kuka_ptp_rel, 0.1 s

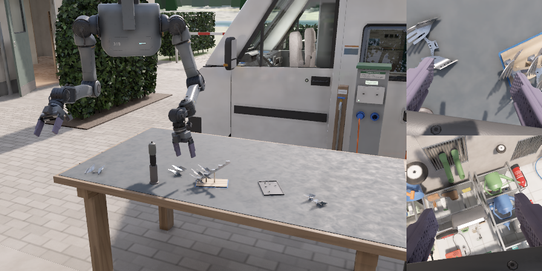R joints -11 -1 13 112 0 -51 17, 508 -370 312, 74 -20 -65, 41 89 19, 94. L joints -4 19 -17 90 -32 -79 5, 375 263 121, 6 18 -98, 71 68 16, 94. Torso joints 666. Base. Camera 2205 169 820, -95 10 -31, 11 99 -1

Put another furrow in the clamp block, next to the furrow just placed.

L: PTP_REL {A1 1.25, A2 1.83, A3 -4.24, A4 -0.69, A5 -1.41, A6 1.27, A7 -2.95}
